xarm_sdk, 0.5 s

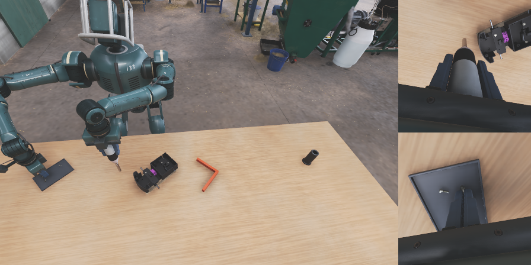R 470 -371 15, 0 0 -100, -74 -68 0, 2. L 548 0 247, 0 0 -100, 1 100 0, 37. Base. Camera 1007 230 863, -64 15 -75, 16 99 6
right.set_servo_cartesian([470.3, -370.8, 15.0, -180.0, 0.0, -47.4])
right.set_gripper_position(13)
left.set_servo_cartesian([547.6, -0.4, 247.1, -179.9, 0.0, 179.1])
left.set_gripper_position(283)
base.move(0.0, 0.0, 0.0)

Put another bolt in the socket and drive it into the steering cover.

right.set_servo_cartesian([470.0, -371.4, 29.7, -179.9, 0.0, -41.9])
right.set_gripper_position(0)
left.set_servo_cartesian([547.5, -0.5, 248.3, -179.9, 0.0, 179.1])
left.set_gripper_position(0)
